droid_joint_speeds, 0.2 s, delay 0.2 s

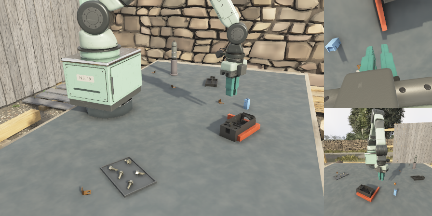R joints -22 51 -7 98 10 32 36, 488 114 104, 0 0 -100, -46 -89 0, 14. Camera 638 -919 476, -36 84 -40, 92 39 -1

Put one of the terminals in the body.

[-0.05, -0.01, 0.26, 0.03, -0.40, -0.04, -0.71, 0.85]
